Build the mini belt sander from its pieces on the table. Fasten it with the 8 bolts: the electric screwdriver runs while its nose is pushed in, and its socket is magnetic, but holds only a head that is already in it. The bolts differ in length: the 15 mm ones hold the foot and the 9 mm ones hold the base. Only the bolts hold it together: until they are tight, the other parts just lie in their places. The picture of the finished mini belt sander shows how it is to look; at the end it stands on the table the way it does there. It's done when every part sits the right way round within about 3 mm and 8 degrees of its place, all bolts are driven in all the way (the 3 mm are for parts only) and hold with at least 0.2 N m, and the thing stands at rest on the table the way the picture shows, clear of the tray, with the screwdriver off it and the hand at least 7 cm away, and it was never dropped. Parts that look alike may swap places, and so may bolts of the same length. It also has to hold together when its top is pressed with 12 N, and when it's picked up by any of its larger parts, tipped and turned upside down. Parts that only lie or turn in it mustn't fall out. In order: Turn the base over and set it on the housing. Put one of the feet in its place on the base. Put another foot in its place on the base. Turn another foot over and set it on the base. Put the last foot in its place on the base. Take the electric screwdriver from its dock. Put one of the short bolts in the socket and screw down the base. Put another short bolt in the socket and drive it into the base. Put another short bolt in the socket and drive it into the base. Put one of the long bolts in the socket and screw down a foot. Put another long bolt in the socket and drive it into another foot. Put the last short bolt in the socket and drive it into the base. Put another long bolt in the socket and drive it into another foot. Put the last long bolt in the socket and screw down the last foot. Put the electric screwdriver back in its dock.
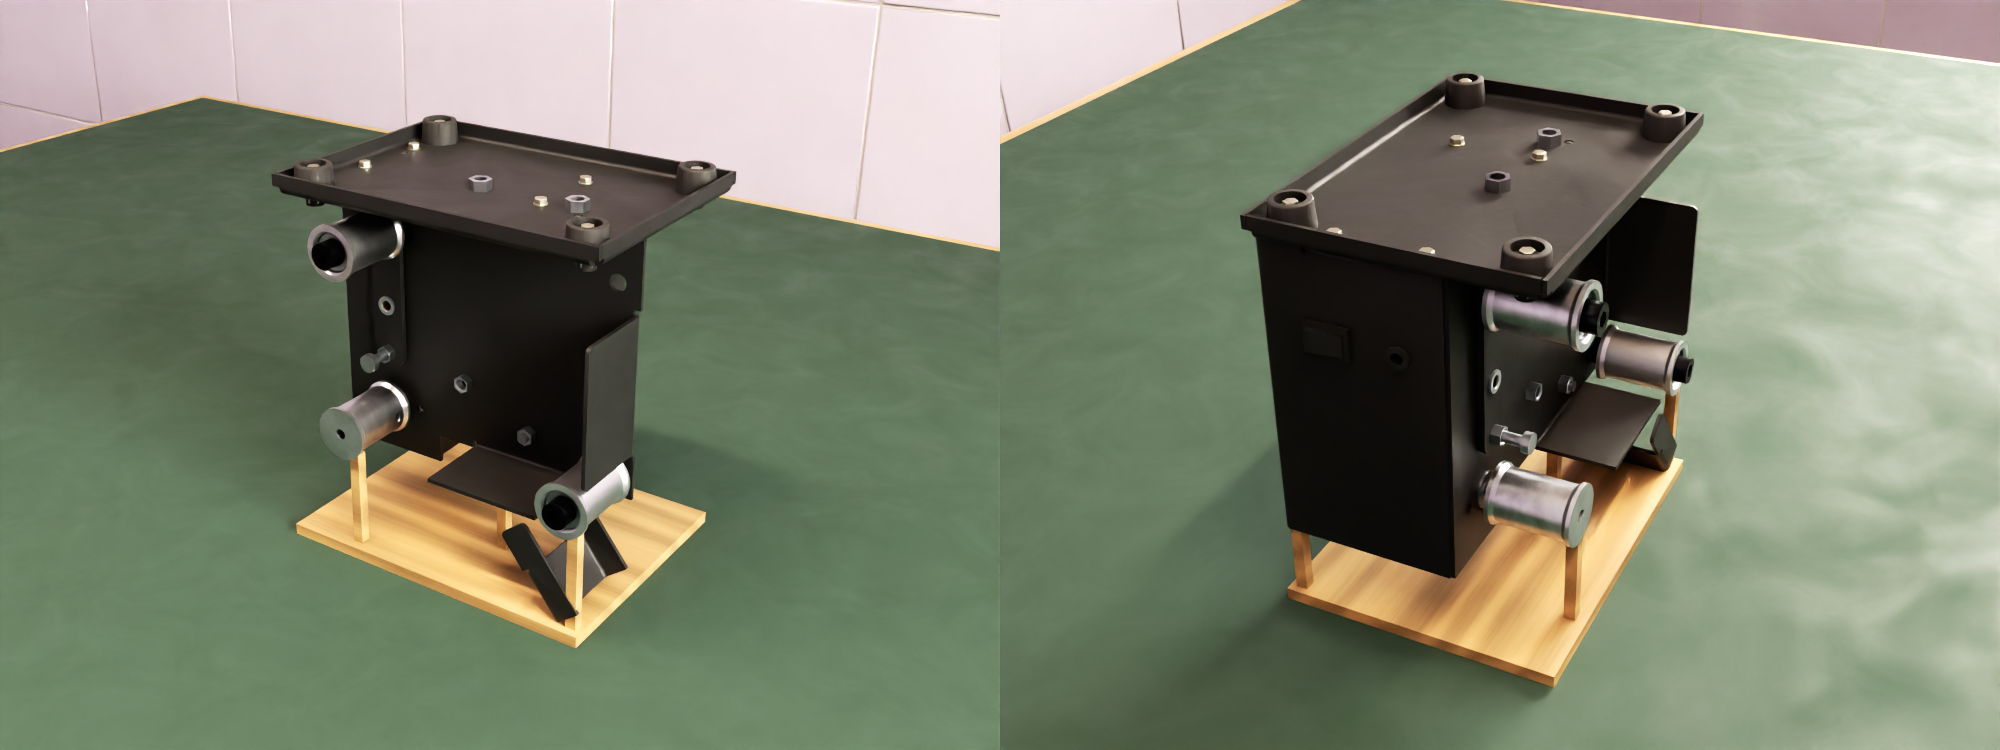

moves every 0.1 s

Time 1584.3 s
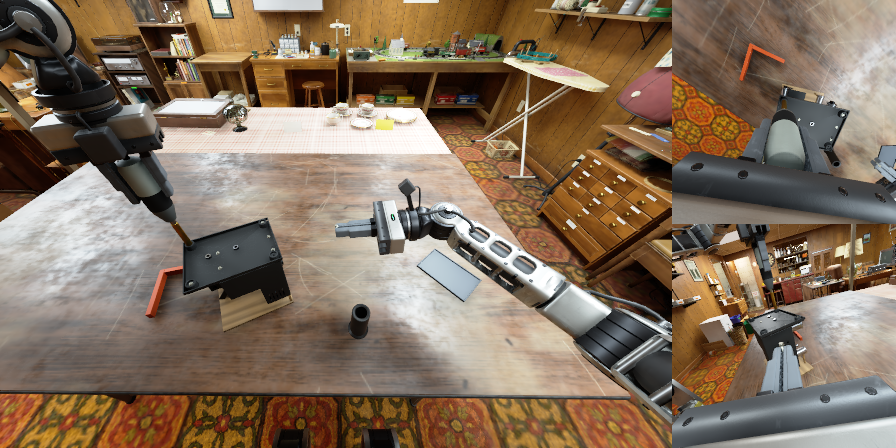C546 R499587329401513499499500600002e595580270 L424559322500600500590500543037e380515266 E500546

L502475499500501500500e504488501
L516469497500505501500
L532474495499508501500
L544485496499510501500
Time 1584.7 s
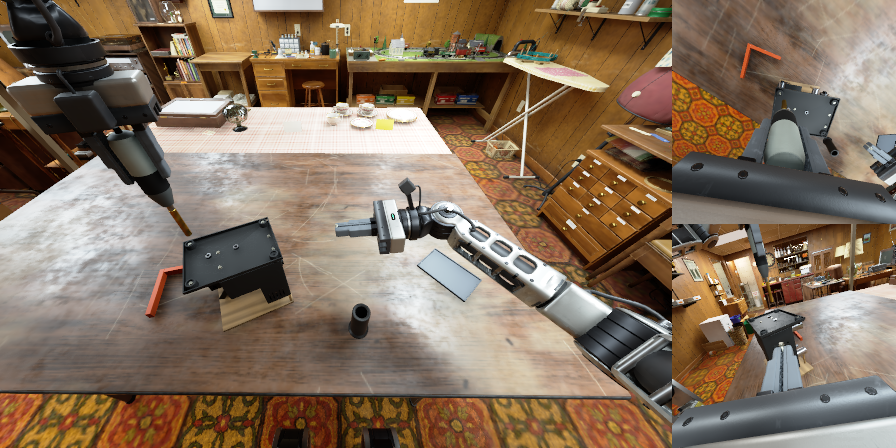C546 R499587329401513499499500600002e595580270 L428549321499600499592501538037e384509269 E500546

L549492497499511501500
L552497497500511501500
L553498499500510500500e529486525
L552498499500509500500
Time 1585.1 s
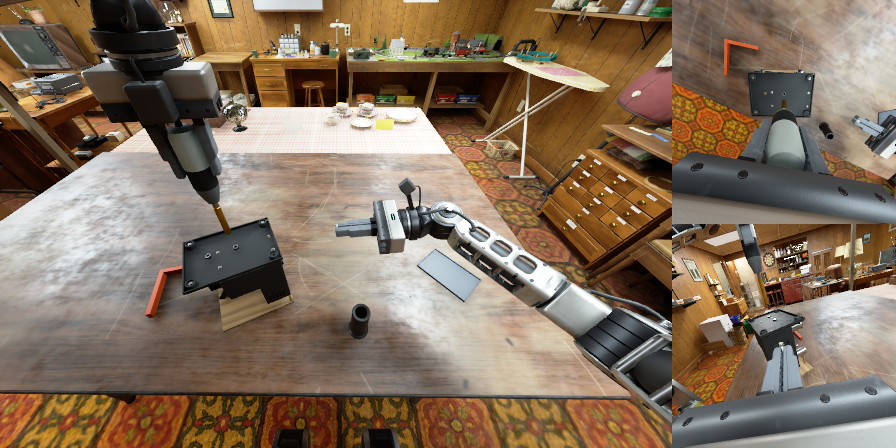C546 R499587329401513499499500600002e595580270 L452547320497600498598503521037e395504280 E500546

L552496498501509500500
L552497497500508499500
L551497497500507499500
L551500498501507499500
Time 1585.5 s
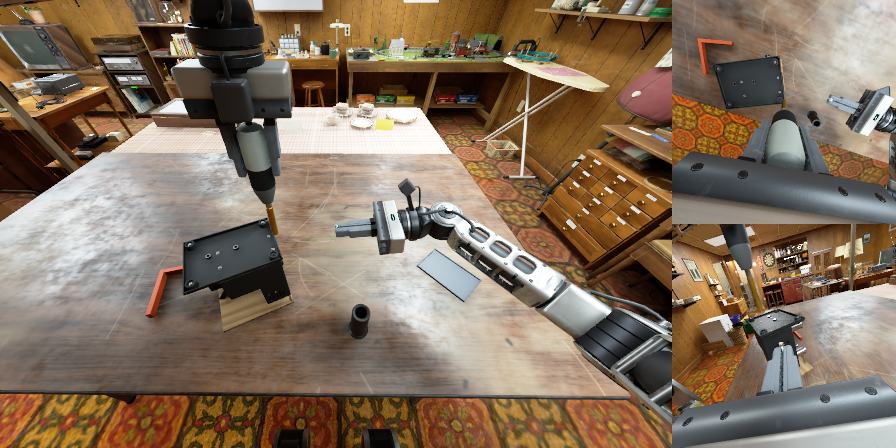C546 R499587329401513499499500600002e595580270 L475546319497600499600503509037e411500290 E500546

L551502500501506498500
L544506506500505498500
L535509512500504499500e532502511
L523509514500502499500
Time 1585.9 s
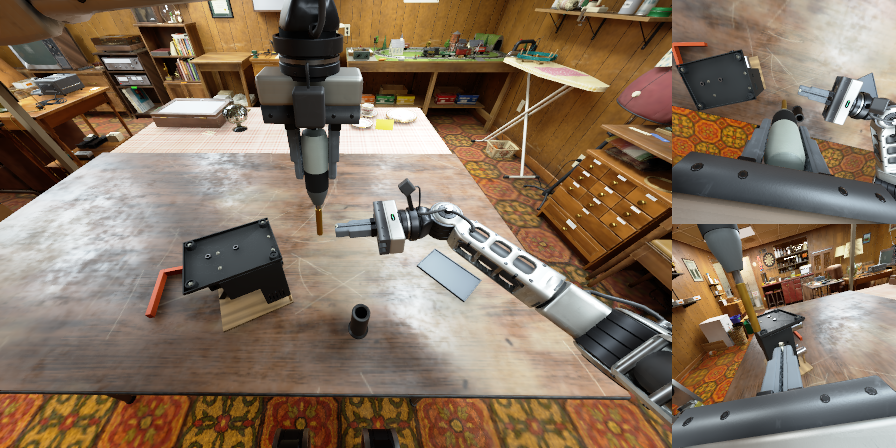C546 R499587329401513499499500600002e595580270 L494548321499600499600501501037e427500297 E500546

L512506512
L503502507
hold
hold
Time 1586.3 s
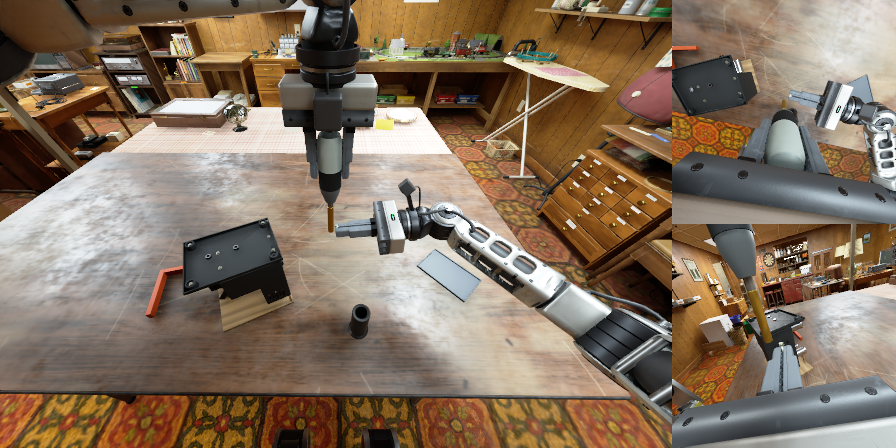C546 R499587329401513499499500600002e595580270 L497550325500600499600500500037e431501298 E500546

L500499500
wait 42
L501499501
L502498503
L503498504
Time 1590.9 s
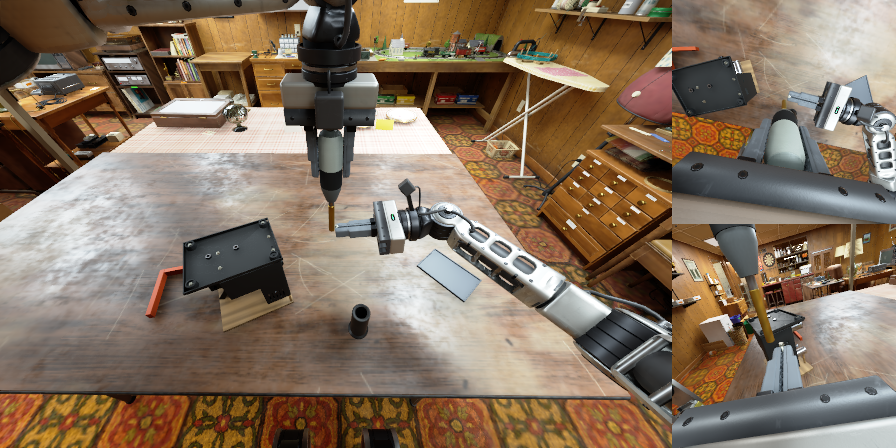C546 R499587329401513499499500600002e595580270 L498550325500600499600500500037e431501298 E500546

L503498505
L503499505
L503499504
L503499504
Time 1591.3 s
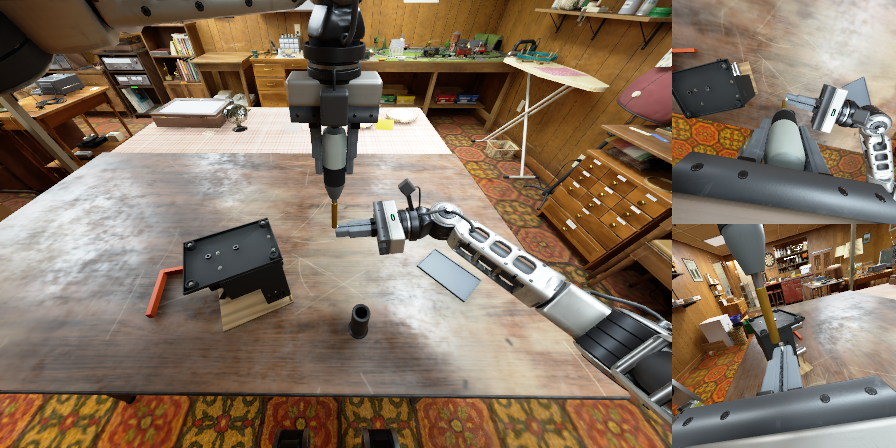C546 R499588329401513499499500600002e595580270 L499550327500600499600500500037e434501299 E500546

L503498504
L502499503
L501501501
hold
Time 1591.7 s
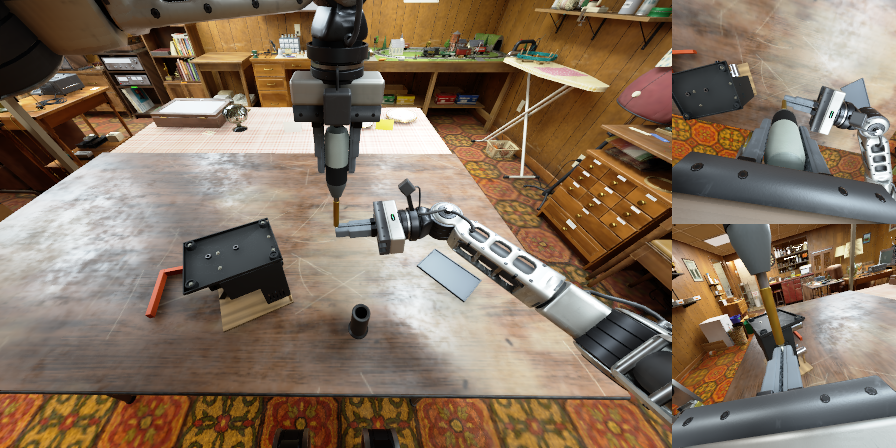C546 R499588329401513499499500600002e595580270 L500551329500600499600500501037e435501299 E500546

L500500500
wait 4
L500500501
hold
L499499500
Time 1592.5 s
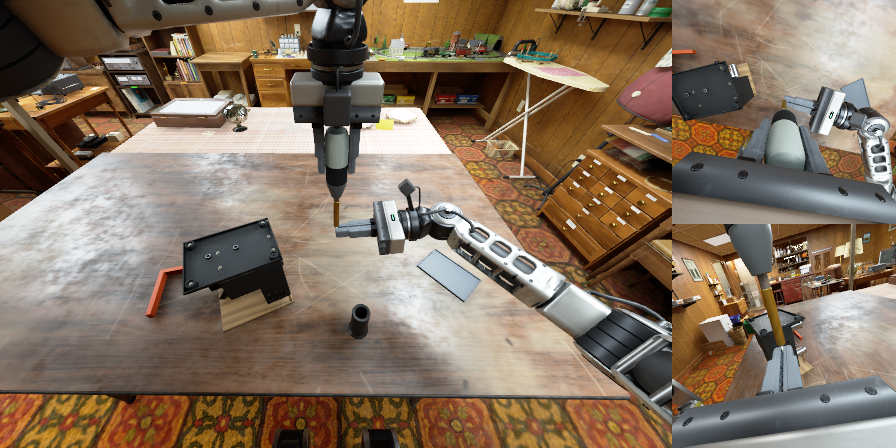C546 R499588329401513500500500600002e595580270 L500551329500600499600500501037e435502299 E500546

hold
L499499499
L499499498
L500500498
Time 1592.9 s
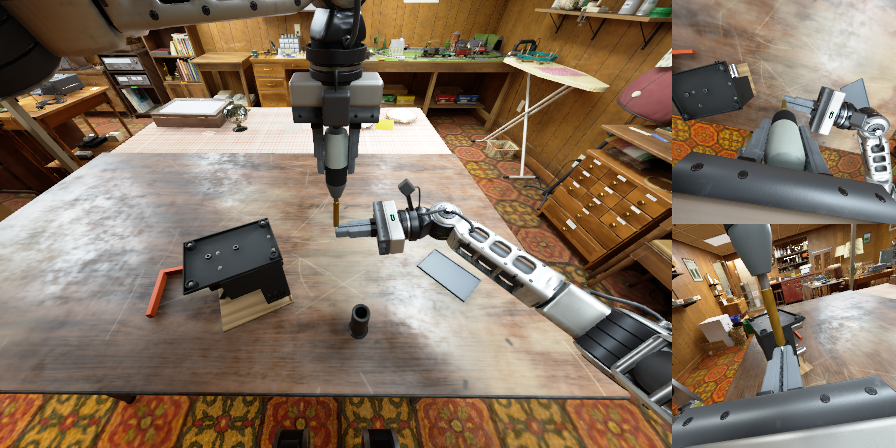C546 R499588329401513499499500600002e595580270 L500551329500600500600500501037e434502299 E500546

L501500499
L502500500
hold
R500499500 L501499501
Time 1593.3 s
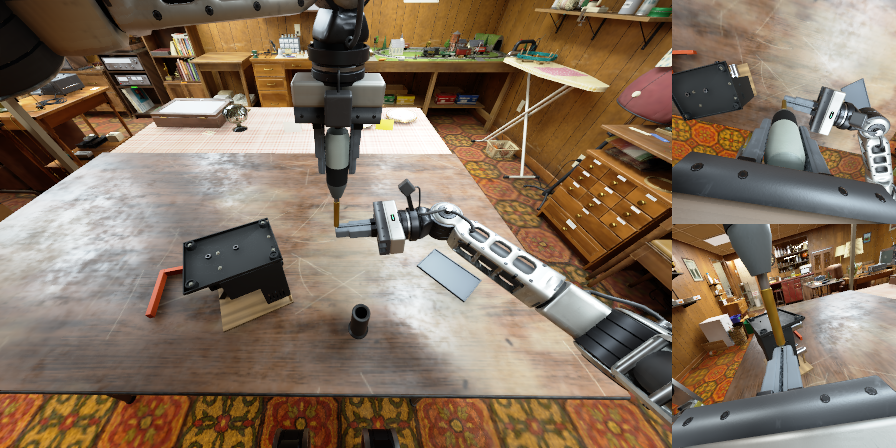C546 R499588329401513499499500600002e595580270 L500551329499600500600501501037e435501299 E500546

L500499502
L499500501
L499500499
L499500499501505500500
